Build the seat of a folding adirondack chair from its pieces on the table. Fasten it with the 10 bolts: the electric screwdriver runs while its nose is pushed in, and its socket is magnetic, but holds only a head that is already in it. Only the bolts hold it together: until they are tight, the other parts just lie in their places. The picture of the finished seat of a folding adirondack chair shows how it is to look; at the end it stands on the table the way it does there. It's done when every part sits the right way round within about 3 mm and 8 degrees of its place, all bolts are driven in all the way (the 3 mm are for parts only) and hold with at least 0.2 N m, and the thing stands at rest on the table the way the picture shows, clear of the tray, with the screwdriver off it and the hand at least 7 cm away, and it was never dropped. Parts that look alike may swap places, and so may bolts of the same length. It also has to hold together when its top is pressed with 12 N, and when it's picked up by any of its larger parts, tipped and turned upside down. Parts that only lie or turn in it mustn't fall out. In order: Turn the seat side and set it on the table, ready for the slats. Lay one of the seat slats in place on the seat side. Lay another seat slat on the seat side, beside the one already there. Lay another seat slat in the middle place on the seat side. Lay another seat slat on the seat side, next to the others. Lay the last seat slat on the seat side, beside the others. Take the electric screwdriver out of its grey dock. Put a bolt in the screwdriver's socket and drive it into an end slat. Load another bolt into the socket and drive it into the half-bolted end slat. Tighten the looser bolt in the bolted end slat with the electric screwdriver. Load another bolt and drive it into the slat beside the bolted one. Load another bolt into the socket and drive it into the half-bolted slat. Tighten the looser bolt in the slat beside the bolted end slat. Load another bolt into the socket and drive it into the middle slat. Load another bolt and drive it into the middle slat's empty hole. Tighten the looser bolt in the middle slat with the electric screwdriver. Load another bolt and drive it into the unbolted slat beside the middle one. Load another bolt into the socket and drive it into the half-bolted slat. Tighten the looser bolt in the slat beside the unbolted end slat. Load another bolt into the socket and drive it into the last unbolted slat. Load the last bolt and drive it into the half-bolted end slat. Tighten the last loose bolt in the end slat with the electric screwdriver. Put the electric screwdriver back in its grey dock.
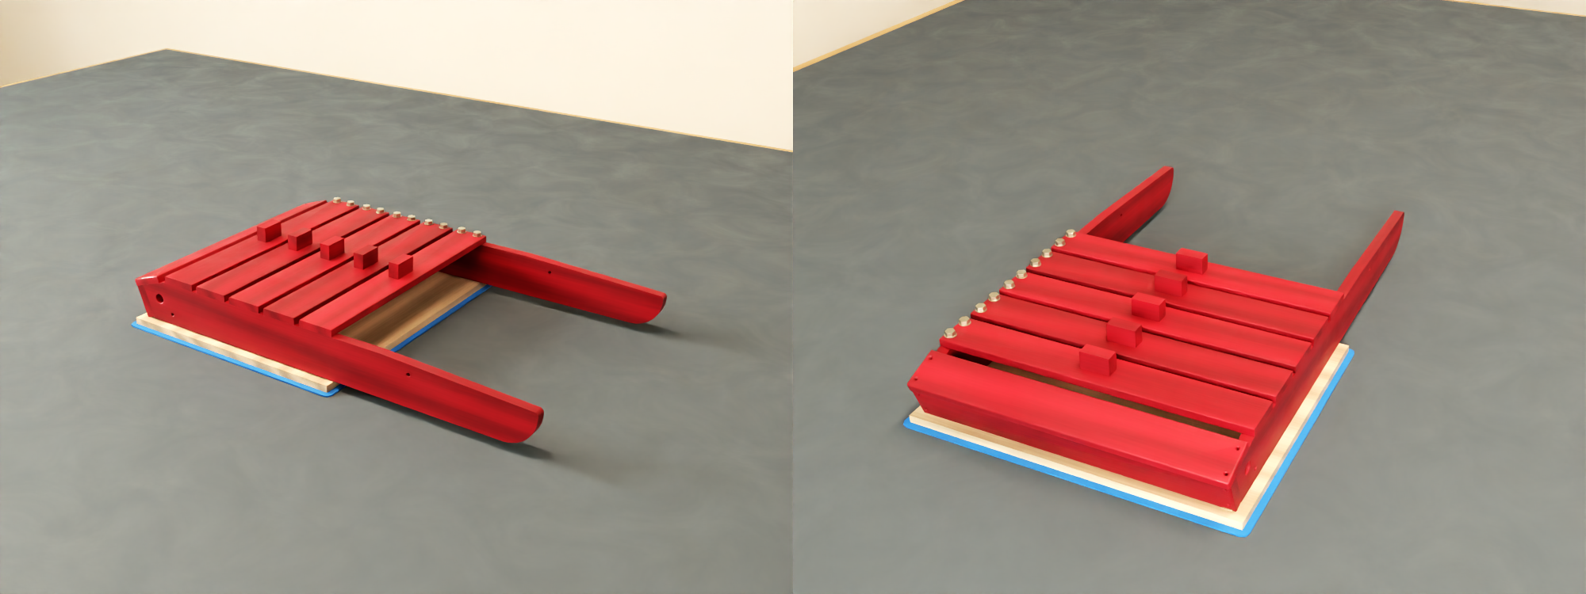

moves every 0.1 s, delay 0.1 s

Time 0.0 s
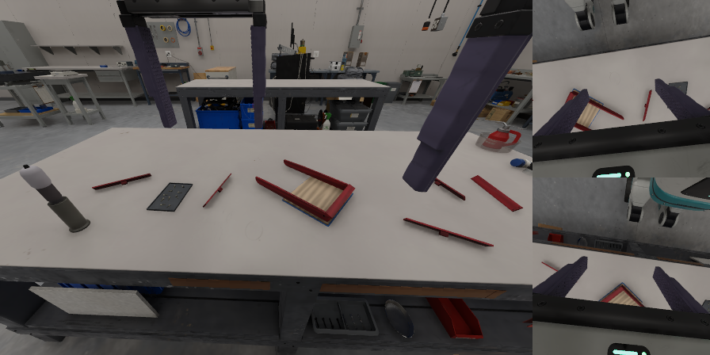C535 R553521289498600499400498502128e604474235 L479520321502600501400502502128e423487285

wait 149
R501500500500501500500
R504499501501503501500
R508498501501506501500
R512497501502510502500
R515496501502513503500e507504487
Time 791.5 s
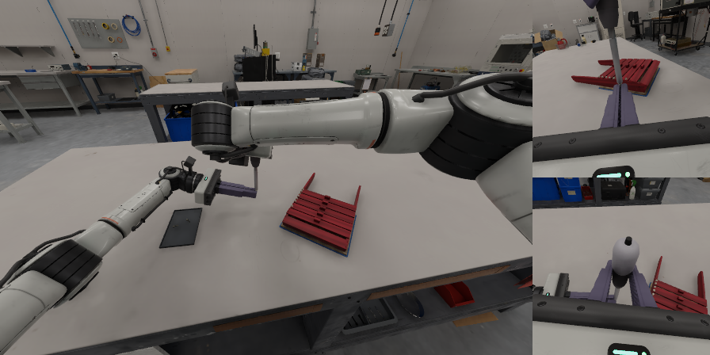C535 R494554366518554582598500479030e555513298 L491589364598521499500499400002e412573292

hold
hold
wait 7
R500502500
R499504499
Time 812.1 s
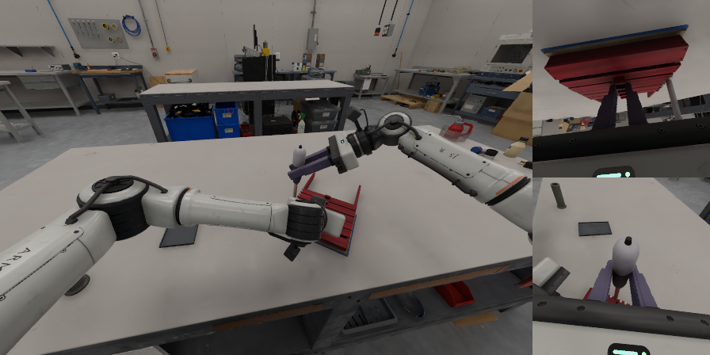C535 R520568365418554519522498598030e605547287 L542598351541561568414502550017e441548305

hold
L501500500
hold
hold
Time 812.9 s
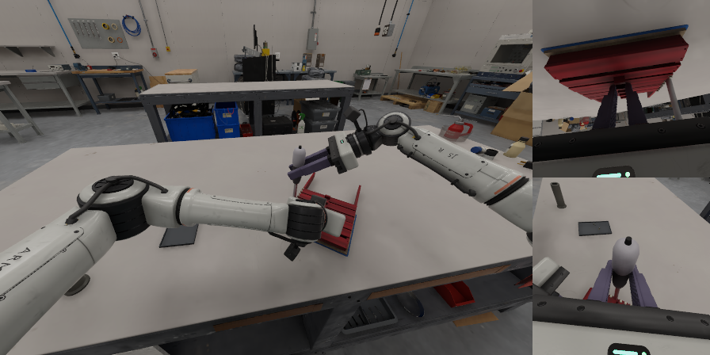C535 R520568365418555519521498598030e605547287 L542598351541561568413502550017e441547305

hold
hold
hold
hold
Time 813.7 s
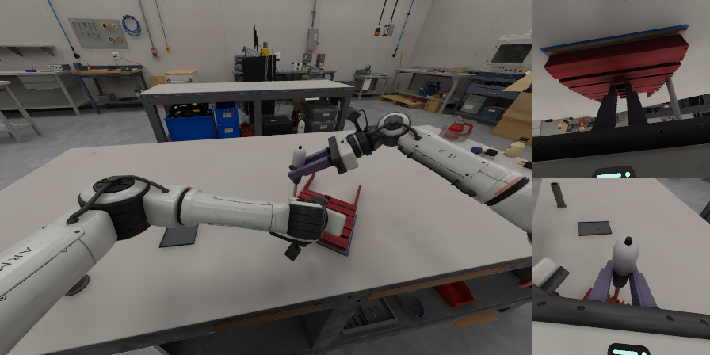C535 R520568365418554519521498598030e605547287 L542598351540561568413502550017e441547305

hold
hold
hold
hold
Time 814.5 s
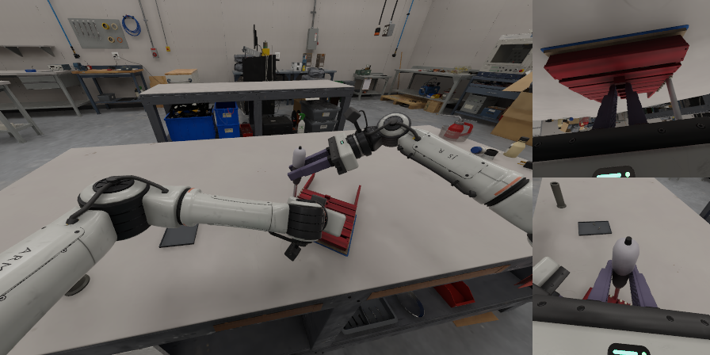C535 R520568365418554519522498598030e605547287 L542598351541561568413502550017e441547305

R500506500
R500506500
hold
hold
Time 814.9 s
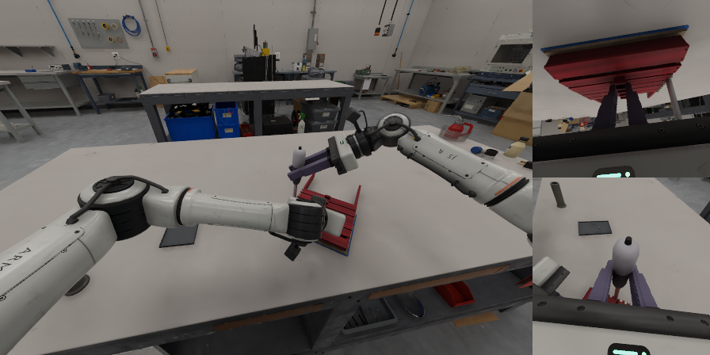C535 R520569365418554519521498598030e605547287 L542598351541561568413502550017e441548305

hold
hold
hold
hold
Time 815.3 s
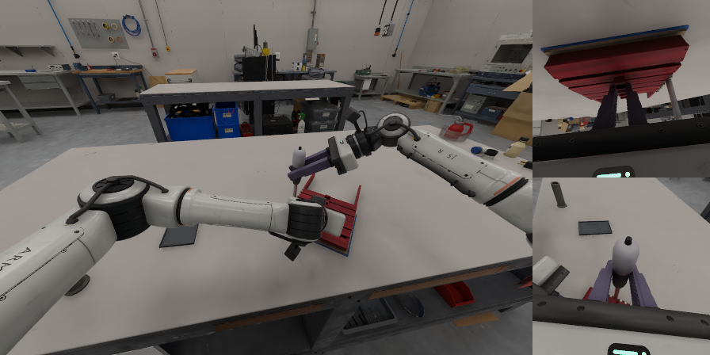C535 R520569365418554519521498598030e605547287 L542598351541561568413503550017e441548305

hold
R500505500
R500503500 L501500500
R500501500
R500500500 L500500500
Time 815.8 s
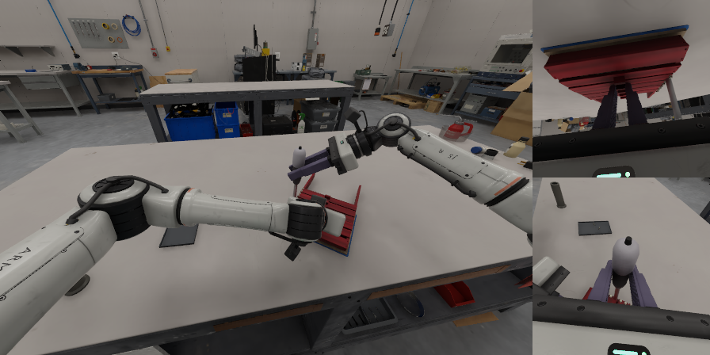C535 R520568365418554519521498598030e605547287 L542598351541561568413503550017e441548305

hold
hold
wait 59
L500500500500500501514
L500500500500500501513
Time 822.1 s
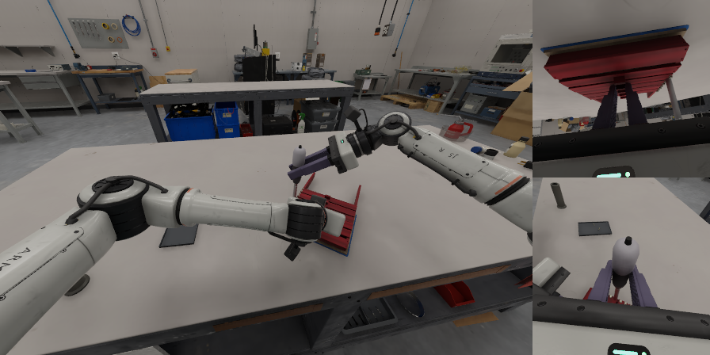C535 R520568365418554519521498598030e605547287 L542598351541561568413503550017e441548305

hold
L500500500500501500500
hold
hold
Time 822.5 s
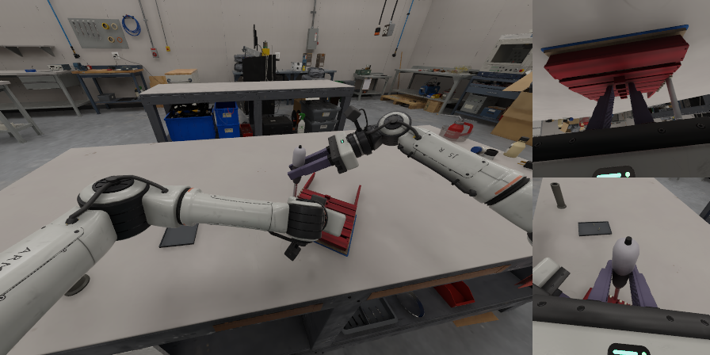C535 R520568365418554519521498598030e605547287 L542598351541561568414502550030e441547305

L500499500
R503502501499500503500 L497495498500499500500
R506502503498500506500 L493489497498498498500
R510502504496500510500 L486485496495494495500
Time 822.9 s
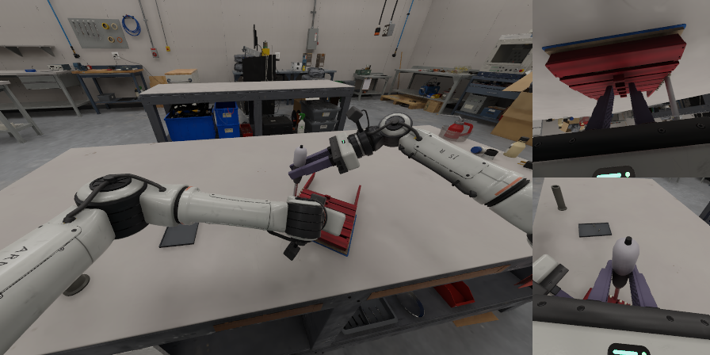C535 R521568366416552518521500598030e605548287 L541596350541561568413503550030e440547305

R514502505495500514500 L478484496491489491500
R516503506494500516500 L473487497486484486500
R516504506493500516500 L470492498483480483500
R515505506494500515500 L470497500482478482500
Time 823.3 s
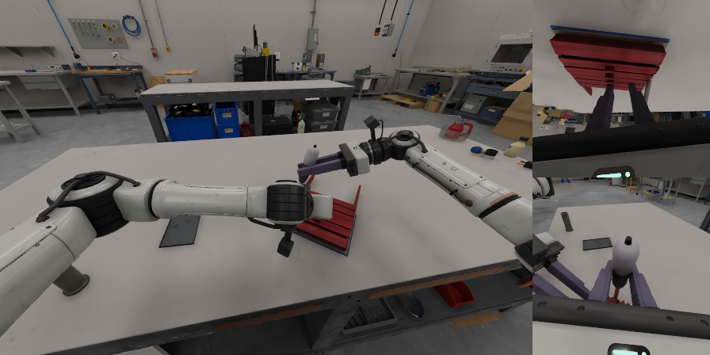C535 R527569368407534515520512597030e605554286 L531590348539565565408525530030e432546305

R513505505495500514500 L471500501482477482500
R509503503496500509500 L472502500482476483500
R504499502498500504500 L472502500482475483494
R500494500500500499500 L473501501483474484500
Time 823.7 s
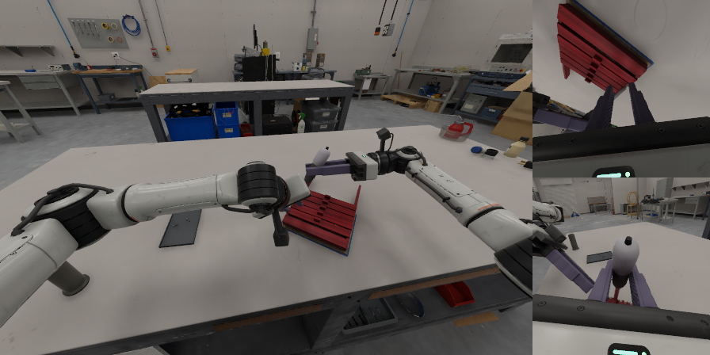C535 R533570370403518513517522596030e601560286 L520589348536572560414550492030e422551303

R496489498501500495500 L474502501483473485500
R490486495503500491500 L475502501484473485504
R485489492505500487500 L475503502484473486505e491513493
R482494490506500485500 L475503501484473486500
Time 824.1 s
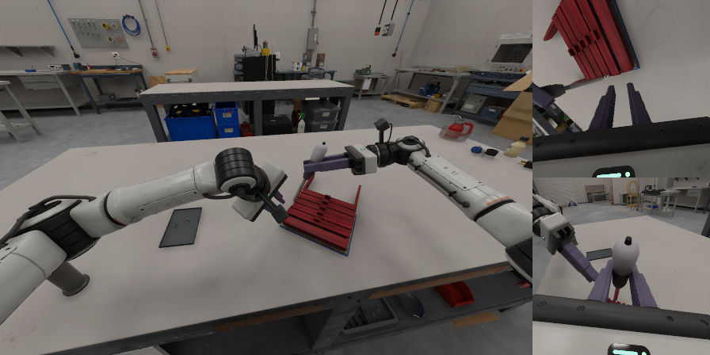C535 R530566369405527514519517597030e603557286 L507590349531579553446560442024e416556300

R480498489506500484500 L476502501485472487500
R481502490506500485500 L476502501485471488500
R484503491505500487500 L475502501485470488496
R489503493503500490500 L475502500486470489500
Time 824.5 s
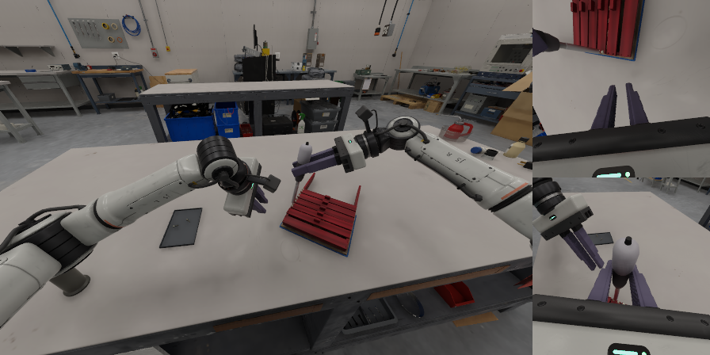C535 R521565364414548517522503598030e607550285 L497591350526585545490549414015e413561297

R493502496502500494500 L476502500486470490500
L476502501486470490500
R499500499 L476503501487469491500
R500499500 L476502501487469492500
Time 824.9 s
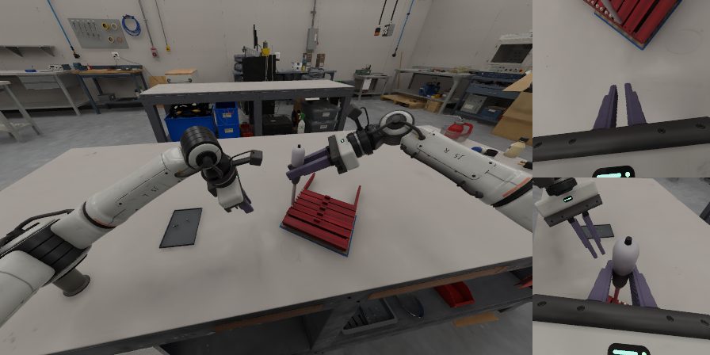C535 R518566362418554519522499598030e607547285 L485591351521590537538527412015e410563295

L476502501487468493496
L476502501488468493500e494498498
L476502501489468494500e490492498
L475501500489467495506e487487499
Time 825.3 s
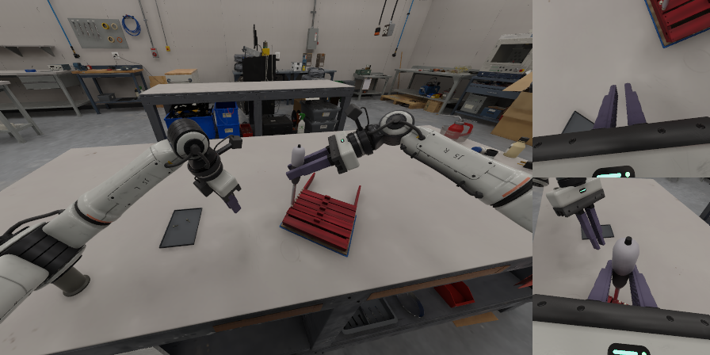C535 R518566362418554519522499598030e607547285 L474592352516595528578505438014e408564294

L475502500489467495500e489488499
L475502500489467496500e489488498
L474502500490467497500e488484498
L474503501491467498500e489487497
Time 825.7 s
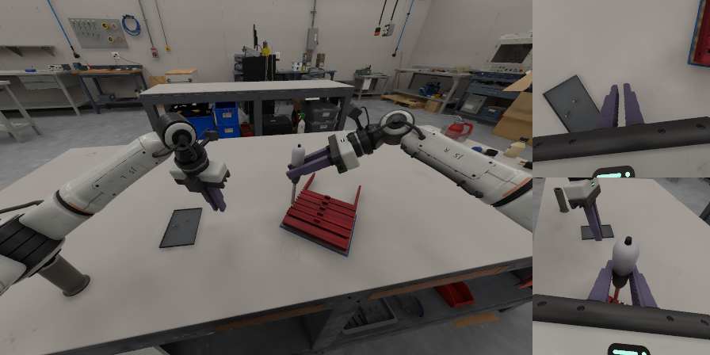C535 R518566362418554519522499598030e607547286 L463593352511598518598492484011e402558293

L473503501491466498500
L473504501491466499500e491490497
L472506501492466500500
L472508501492466501500
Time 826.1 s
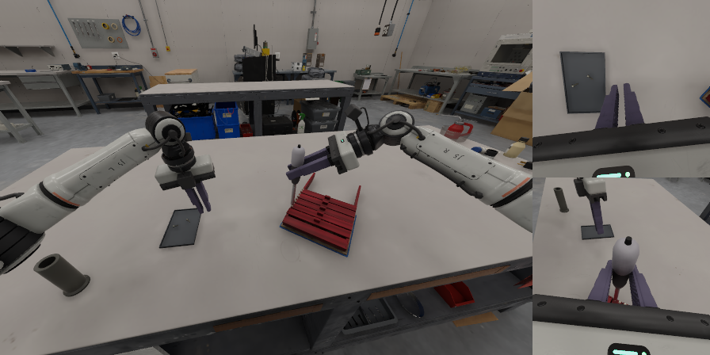C535 R518566362418554519522499598030e607547286 L450595352506599509593491537011e398553292

L473511500492467501500e494493497
L477515501494470502500
L481517501495474502500
L488518499497482501500
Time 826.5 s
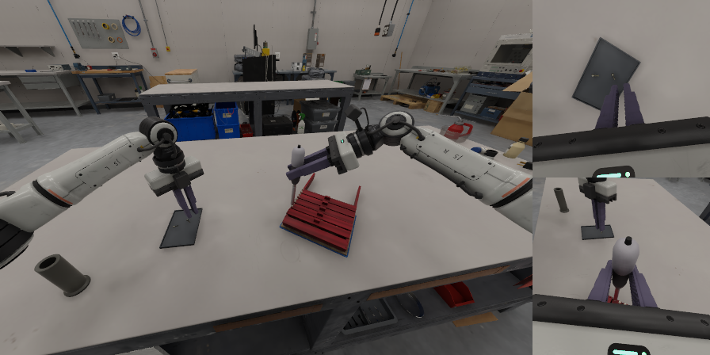C535 R518566362418554519522499598030e607547286 L439602352502600500565499576011e396552291

L494514499499490501500
L498509500
L500505500
L500502500
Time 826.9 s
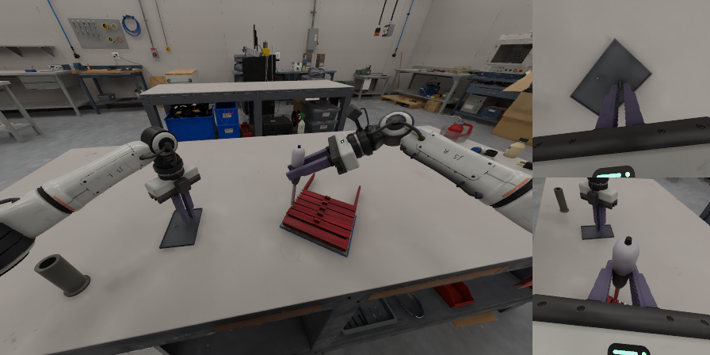C535 R518566362418554519522499598030e607547285 L436607352501600498553501584011e395554290

hold
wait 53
R500500500 L500502499499499500500
R499502499 L500505498
R499503500 L500506499
